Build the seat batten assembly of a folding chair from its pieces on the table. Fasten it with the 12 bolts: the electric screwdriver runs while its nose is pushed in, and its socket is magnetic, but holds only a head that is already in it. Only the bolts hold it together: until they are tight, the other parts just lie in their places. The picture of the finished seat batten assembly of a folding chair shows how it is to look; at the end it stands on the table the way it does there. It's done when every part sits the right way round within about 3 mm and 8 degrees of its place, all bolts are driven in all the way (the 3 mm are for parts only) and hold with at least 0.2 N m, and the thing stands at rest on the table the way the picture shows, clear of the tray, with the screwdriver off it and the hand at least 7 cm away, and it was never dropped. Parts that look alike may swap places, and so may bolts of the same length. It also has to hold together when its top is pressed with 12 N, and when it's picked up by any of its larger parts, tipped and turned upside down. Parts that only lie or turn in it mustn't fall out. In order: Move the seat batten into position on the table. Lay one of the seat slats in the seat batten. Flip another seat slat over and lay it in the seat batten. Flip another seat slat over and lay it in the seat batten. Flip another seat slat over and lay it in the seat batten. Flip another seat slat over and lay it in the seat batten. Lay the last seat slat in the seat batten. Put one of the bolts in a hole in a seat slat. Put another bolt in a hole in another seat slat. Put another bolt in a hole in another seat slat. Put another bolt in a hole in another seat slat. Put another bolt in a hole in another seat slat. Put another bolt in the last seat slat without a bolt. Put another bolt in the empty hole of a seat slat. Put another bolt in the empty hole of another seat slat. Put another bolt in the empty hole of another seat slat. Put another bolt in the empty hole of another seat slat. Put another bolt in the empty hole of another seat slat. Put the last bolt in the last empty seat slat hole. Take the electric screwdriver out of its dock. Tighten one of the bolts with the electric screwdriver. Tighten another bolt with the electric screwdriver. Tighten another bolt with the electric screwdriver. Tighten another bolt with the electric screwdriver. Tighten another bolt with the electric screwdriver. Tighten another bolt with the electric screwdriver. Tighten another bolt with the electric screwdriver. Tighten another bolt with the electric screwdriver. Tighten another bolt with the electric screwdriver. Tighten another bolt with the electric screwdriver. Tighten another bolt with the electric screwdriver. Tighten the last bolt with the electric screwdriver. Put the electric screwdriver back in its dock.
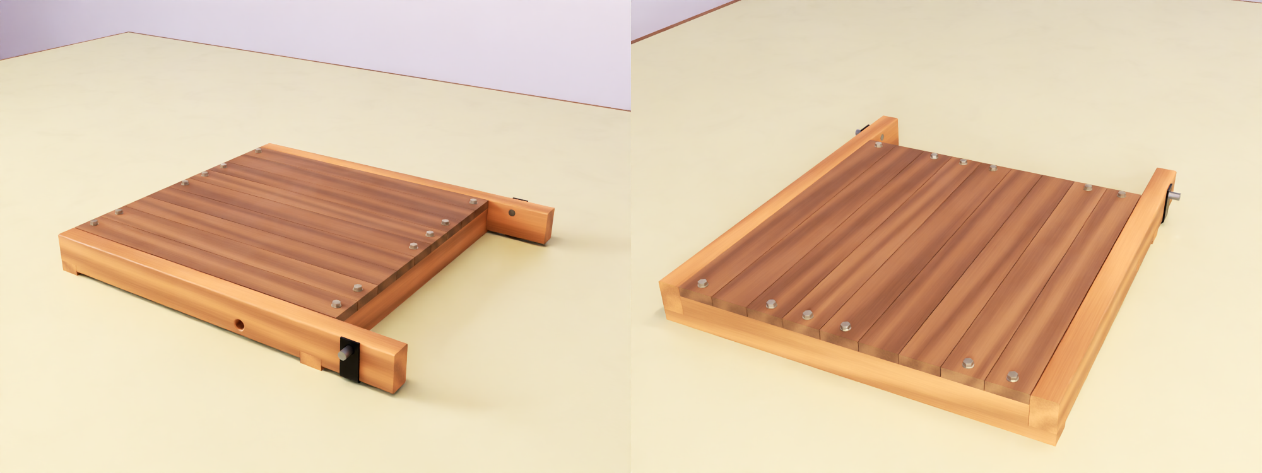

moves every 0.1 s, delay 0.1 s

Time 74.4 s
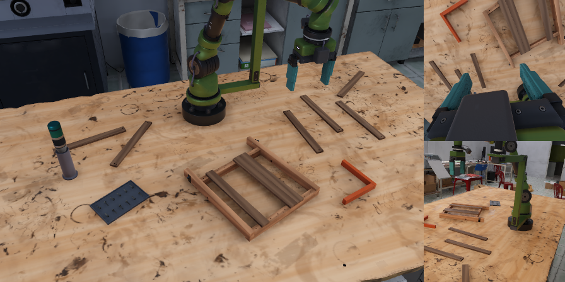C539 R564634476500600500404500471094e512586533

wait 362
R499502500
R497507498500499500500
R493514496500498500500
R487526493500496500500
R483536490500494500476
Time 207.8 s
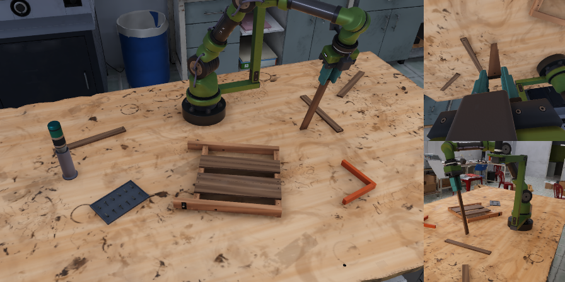C539 R589650510493597524404500471027e525591533

R512496507482500495500
R512497507482500494500
R510500507484500494500
R505506507489500496500
R500511511494499498500
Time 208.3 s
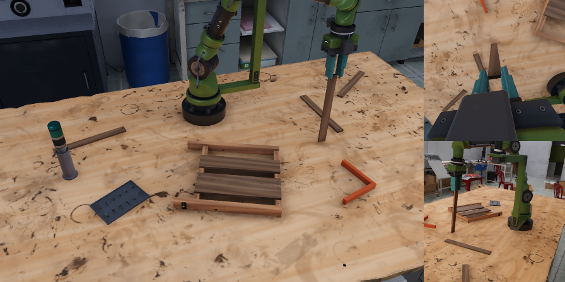C539 R595648514503600491404500471027e520587543

R495512520
R491513528501500501500
R489513533
R488514536502500501500
R488517537503500501500
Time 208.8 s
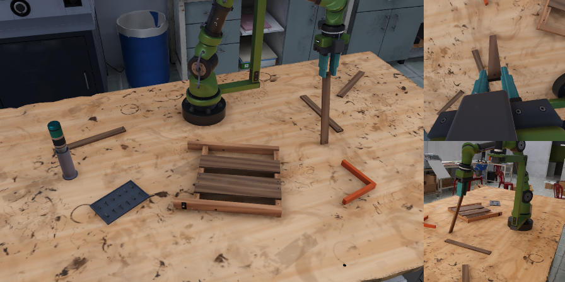C539 R593654526504599486405500470027e515584548

R488519536504500501500
R489521533504500501500
R490524532504500501500
R491527530503500501500
R491529527503500501500
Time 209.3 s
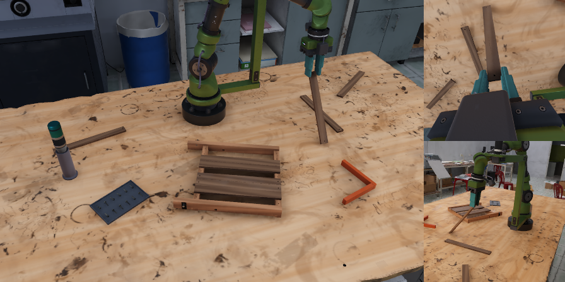C539 R587665545502600492405500470027e512583551

R492532523504500501500
R494535518504500501500
R497538511504500501500
R499540505503500501500
R500540501502500500500
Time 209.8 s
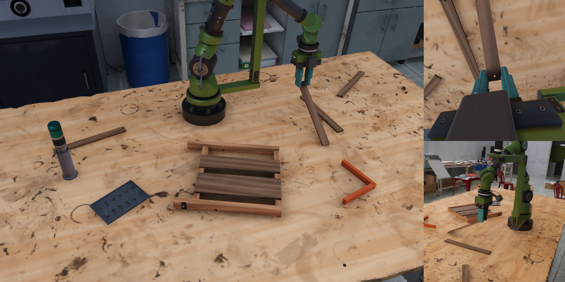C539 R583683556501600498405500470027e517585551

R500540500502500500500
R500539500
R500535500
R499529500
R500523500
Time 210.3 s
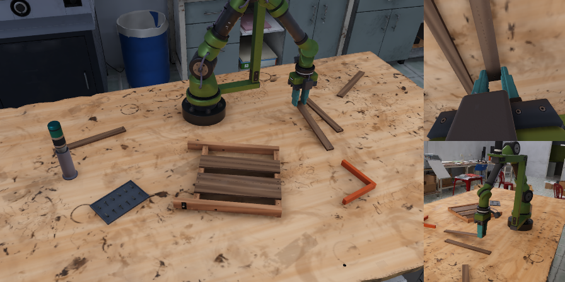C539 R583703556500600500405500470027e530591548

R500515500
R500509500
R500504500
hold
hold
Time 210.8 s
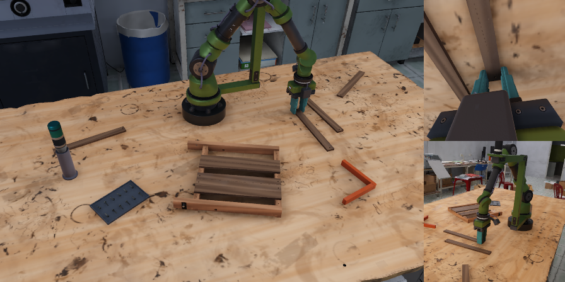C539 R583712556500600500405500470027e535594548

hold
hold
R500501500500500500517
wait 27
R500500499500500500496
R501500496
